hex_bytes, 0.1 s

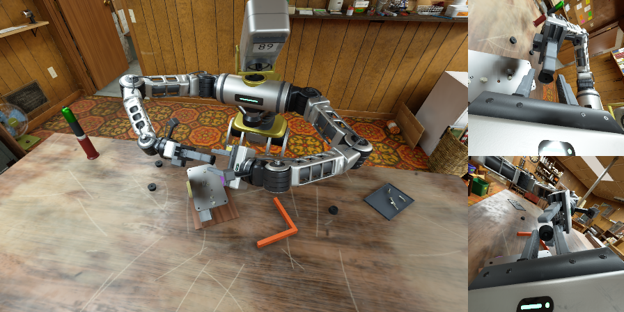R -76 445 467, 94 1 -33, -23 -71 -67, 28. L -61 442 457, -76 29 58, 23 -71 67, 44. Base. Camera 635, 0 68 73, 100 1 0

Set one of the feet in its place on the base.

800800800800800800FD67FE7FC7DB8008008009AA800800800
